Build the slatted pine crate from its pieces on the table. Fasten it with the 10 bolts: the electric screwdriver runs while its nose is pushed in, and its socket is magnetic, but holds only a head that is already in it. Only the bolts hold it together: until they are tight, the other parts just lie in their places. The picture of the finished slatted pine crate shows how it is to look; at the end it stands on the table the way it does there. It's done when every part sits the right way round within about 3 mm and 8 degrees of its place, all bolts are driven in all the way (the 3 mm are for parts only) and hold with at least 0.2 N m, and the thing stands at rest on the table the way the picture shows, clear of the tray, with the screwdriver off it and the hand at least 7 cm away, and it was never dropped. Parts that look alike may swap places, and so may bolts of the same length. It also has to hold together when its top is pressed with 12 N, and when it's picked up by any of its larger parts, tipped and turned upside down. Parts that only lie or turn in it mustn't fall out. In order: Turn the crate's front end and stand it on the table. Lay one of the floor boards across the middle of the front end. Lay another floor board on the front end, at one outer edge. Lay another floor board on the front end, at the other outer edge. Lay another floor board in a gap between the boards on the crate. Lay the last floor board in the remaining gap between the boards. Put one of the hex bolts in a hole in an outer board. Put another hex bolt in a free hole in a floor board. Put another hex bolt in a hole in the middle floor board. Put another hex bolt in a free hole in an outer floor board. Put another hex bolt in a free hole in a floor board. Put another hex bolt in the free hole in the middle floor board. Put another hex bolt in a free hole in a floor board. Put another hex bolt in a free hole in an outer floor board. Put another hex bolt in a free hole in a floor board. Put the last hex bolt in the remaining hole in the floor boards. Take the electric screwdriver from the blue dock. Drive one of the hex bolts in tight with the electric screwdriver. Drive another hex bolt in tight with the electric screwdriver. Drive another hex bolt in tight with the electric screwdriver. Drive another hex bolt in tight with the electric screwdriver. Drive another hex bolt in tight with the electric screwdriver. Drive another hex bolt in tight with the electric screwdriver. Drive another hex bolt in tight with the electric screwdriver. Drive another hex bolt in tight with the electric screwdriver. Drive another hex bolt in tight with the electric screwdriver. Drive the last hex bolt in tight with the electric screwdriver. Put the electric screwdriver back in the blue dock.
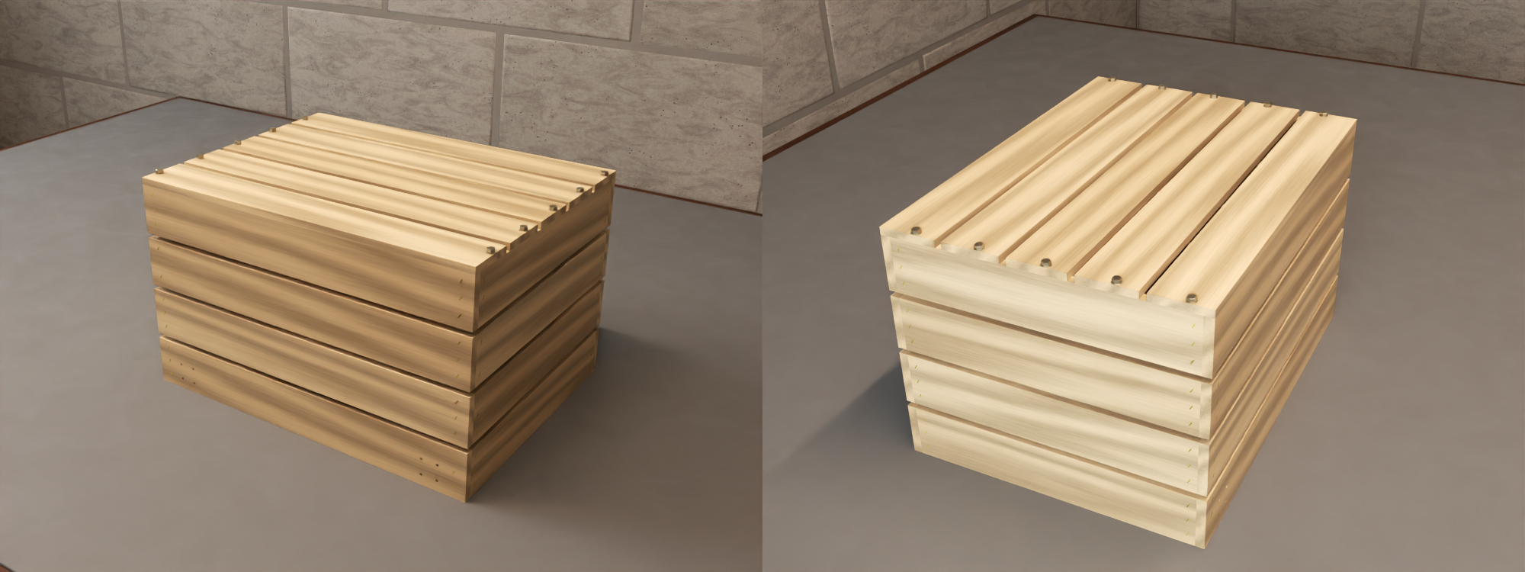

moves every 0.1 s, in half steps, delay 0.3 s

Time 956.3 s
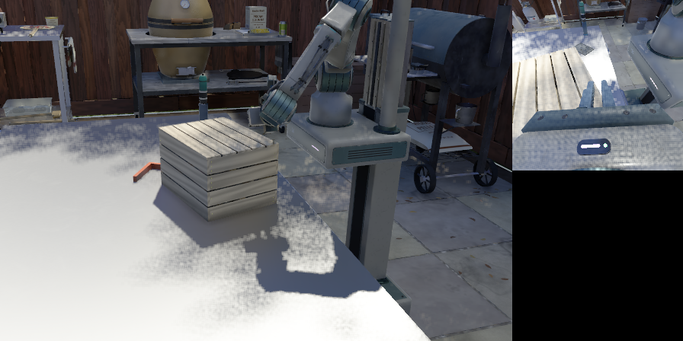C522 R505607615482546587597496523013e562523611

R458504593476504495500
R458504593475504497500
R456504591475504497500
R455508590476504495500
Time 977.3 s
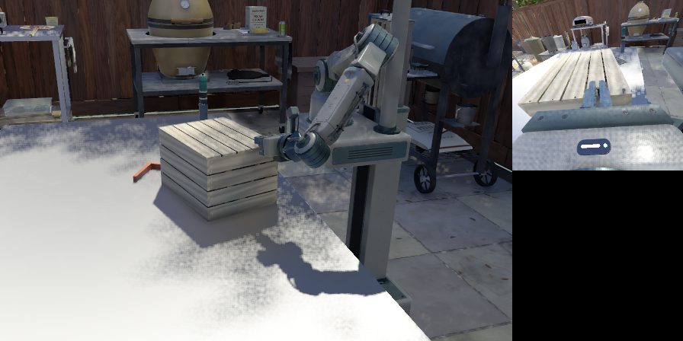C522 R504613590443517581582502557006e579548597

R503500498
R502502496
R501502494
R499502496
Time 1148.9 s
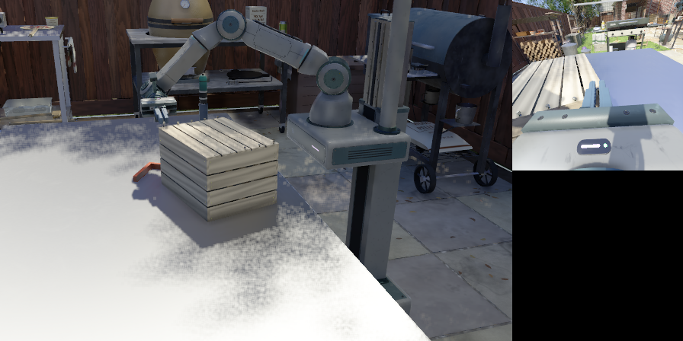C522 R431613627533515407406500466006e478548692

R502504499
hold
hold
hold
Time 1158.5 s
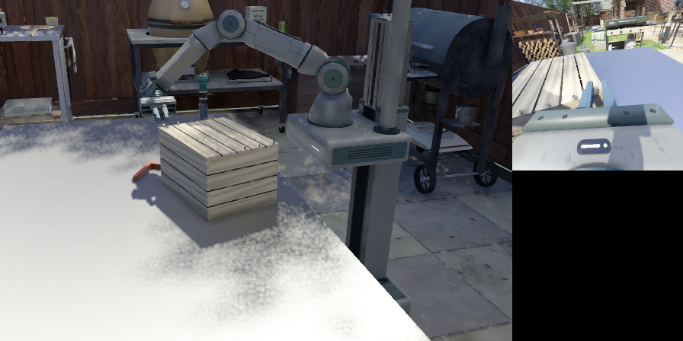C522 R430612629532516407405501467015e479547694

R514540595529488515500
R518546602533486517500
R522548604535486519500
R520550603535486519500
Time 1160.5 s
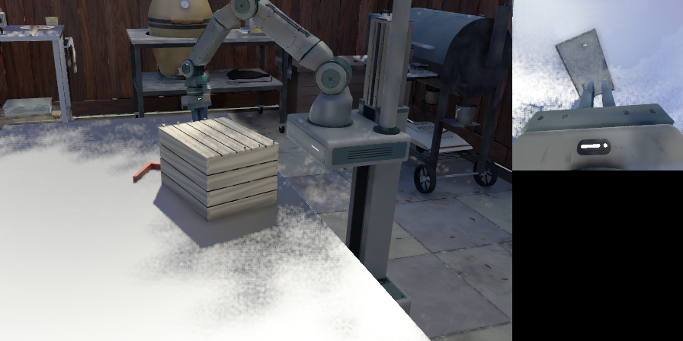C522 R444652733508599489430498428013e492530707

R499520506
R500512500501500502500
R502508499
hold
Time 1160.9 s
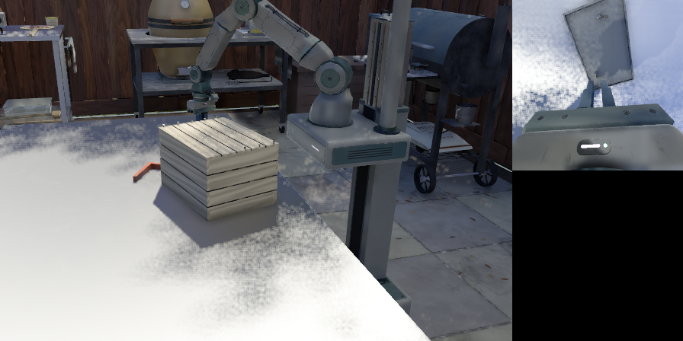C522 R445658743500600499434500425013e491532710

R500502500
hold
hold
hold
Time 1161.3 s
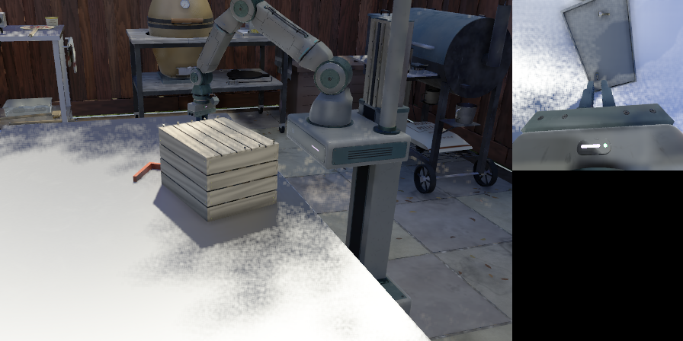C522 R445660743499600500434500425013e491533711

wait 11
R503500498
R508502491
R515506486500498500500
R519510483
R519512483500498500500
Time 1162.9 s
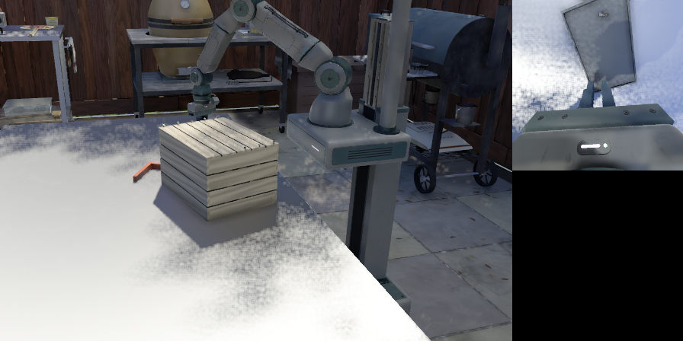C522 R446660743499600500434500425013e491532710

R512512489
R505512496
R502512499
R500510500
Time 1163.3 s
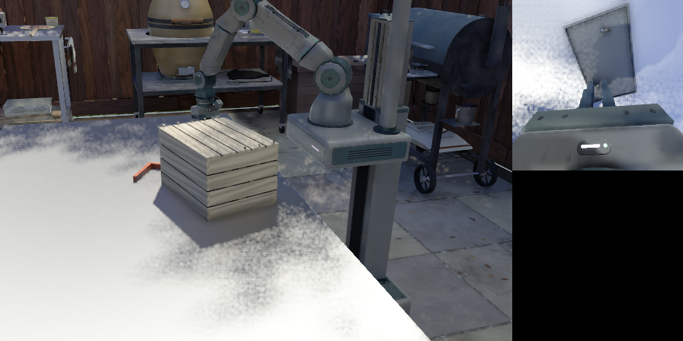C522 R450662739499600500435500424013e491531710

hold
R500504500
hold
hold
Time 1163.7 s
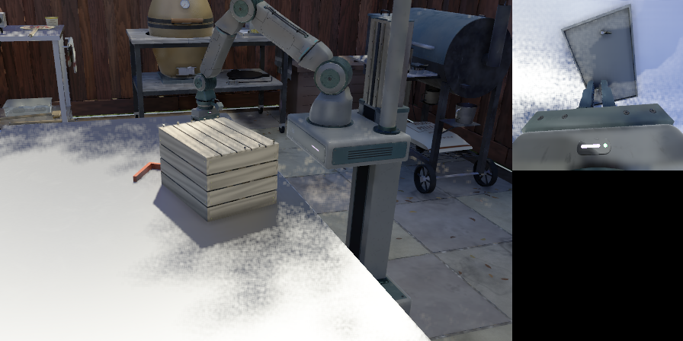C522 R450664739499600500435500424013e490533710

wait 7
R501504502498498501487
hold
R500504500500500500500
hold
hold
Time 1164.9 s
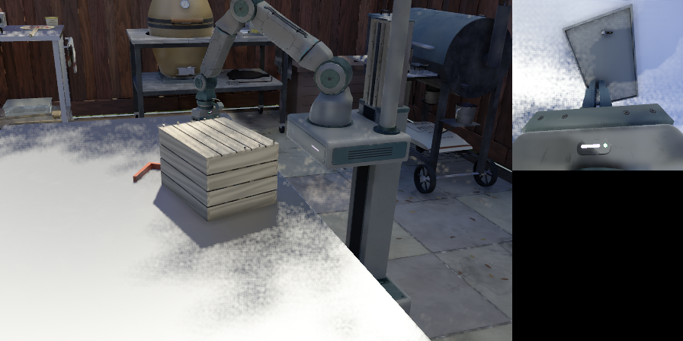C522 R450664739499600500435499424006e491533710

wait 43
R500500500
R500490500
R502474496500498500500
R507458482501490494500
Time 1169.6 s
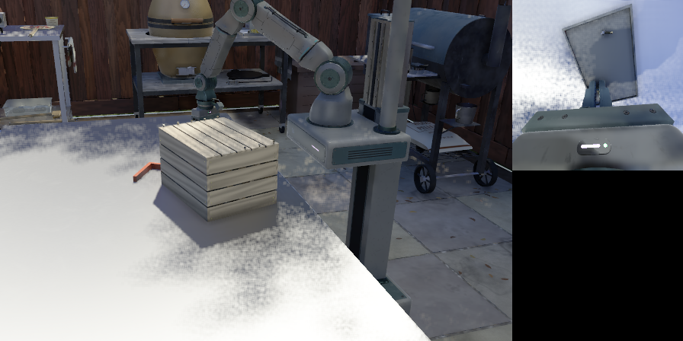C522 R450664739499600500435499424006e491533710

R513450465502480489500
R518448441504466482500
R523446422506456478500
R525444413506452475500
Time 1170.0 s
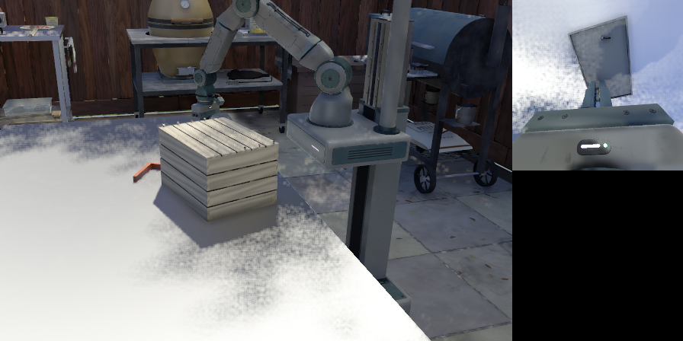C522 R451658737502600500439501421006e492529708

R525442413506450475500
R526442415506450475500
R526442415506450475500
R526444415505450474500
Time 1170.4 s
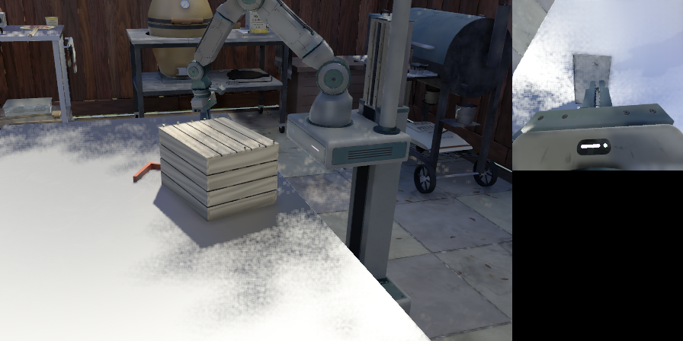C522 R455646720516598507469511406006e496521694

R526444415505450474500
R525442418506452475500
R527442417506452475500
R527444417506450475500
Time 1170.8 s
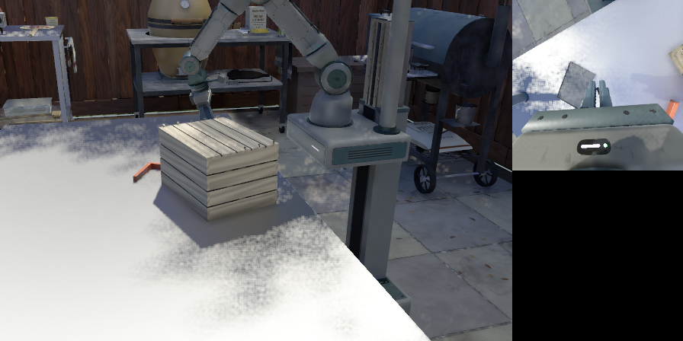C522 R460635704528594517503517402006e502515680

R525446418506450475500
R523446417507450477500
R520450417510450477500
R517454417511450479500
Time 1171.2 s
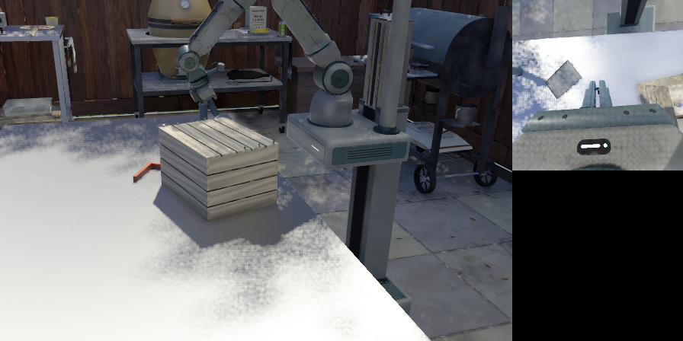C522 R466621683536587535547516413006e508510670

R516460415514450482500
R518466411515448486500
R520470407516448488500
R518476405518448491500
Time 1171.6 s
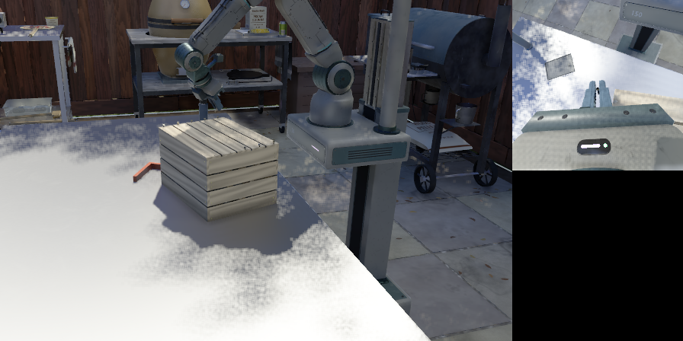C522 R470611665532578554578511438006e513509661

R517482407521450494500
R514486406520450497500
R513488405520448500500
R512494400522448503500
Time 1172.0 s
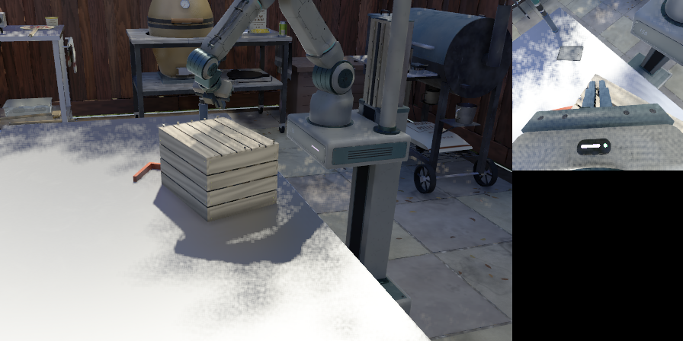C522 R474605645513568572596509474006e518510649

R512498397522448506500
R513502395522450509500
R514502396522450509500
R514504396524448509500
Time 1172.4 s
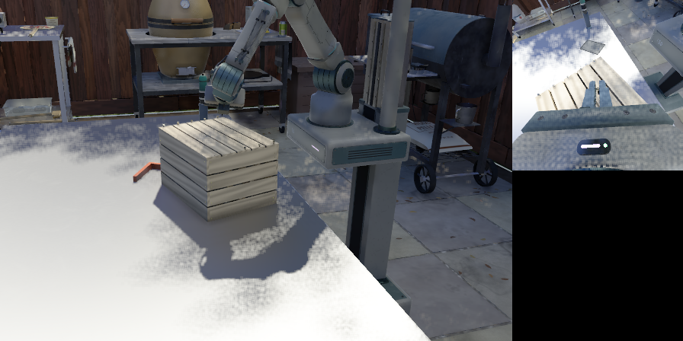C522 R476603624483555582599510514006e522515636

R512502397523448510500
R514500393522448509500
R518500391522448509500
R516500389522450509500
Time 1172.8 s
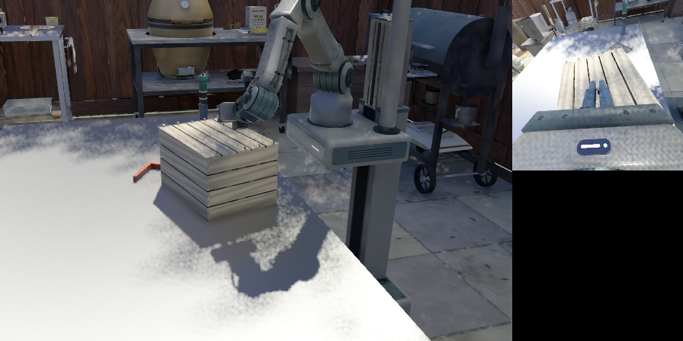C522 R478603601450539577585510551006e529523622

R513504395522452509500
R509512413518460507500
R507518437512470506500
R503524465507482502500
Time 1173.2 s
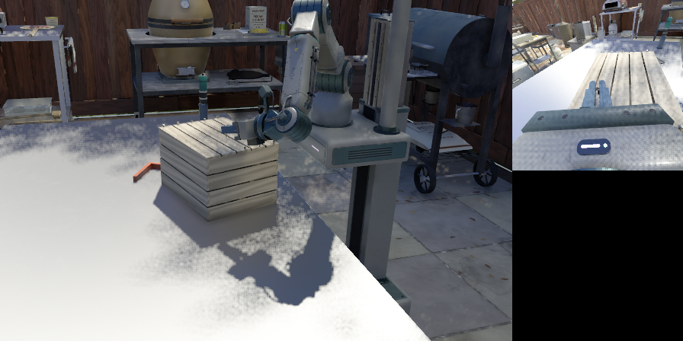C522 R481603578422524558560503580006e537531611

R499524486503490500500
R498520497
R498514501
R501510502
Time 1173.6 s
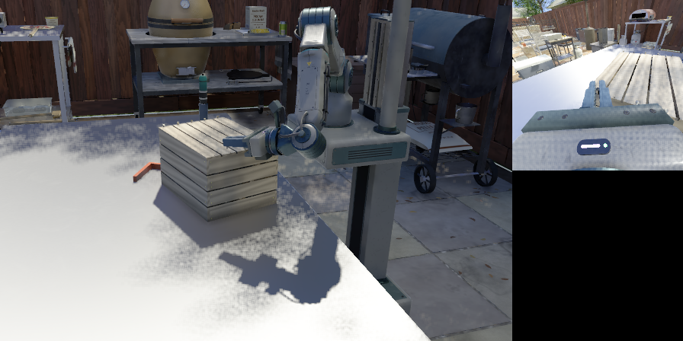C522 R483608566412518544544498590006e542537605

hold
hold
hold
R498500501
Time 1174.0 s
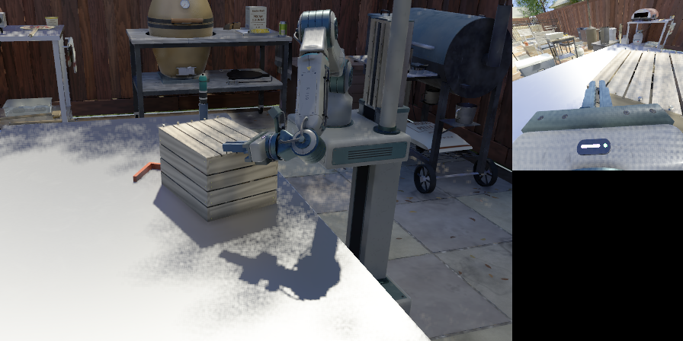C522 R482610566411518543543498590006e542539604

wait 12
R501500502
R502500509
R503500518
R505500526
R508500534
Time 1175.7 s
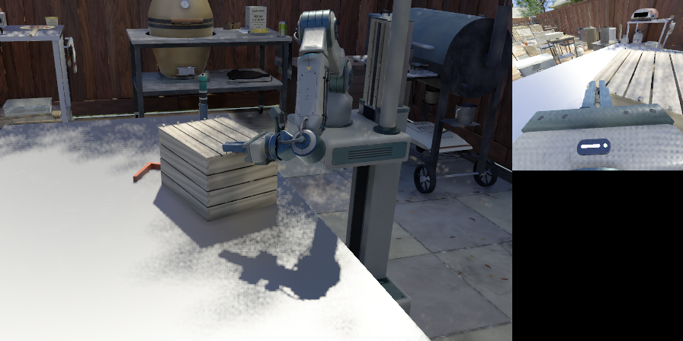C522 R482611566411518543543498590006e542539604

R506500531
R504500525
R501502514
R502504509
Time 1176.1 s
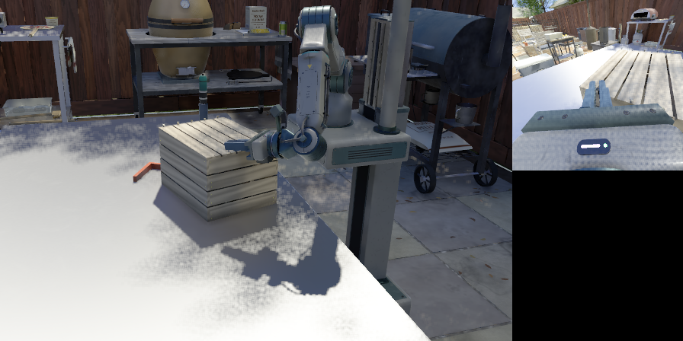C522 R484611571411518542543498590006e542536605

R501506504
R498506501
hold
R500502500
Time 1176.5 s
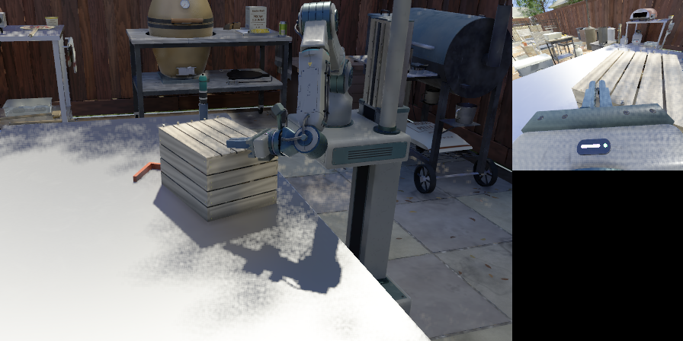C522 R484611575411518543543498590006e542534607

hold
hold
hold
hold
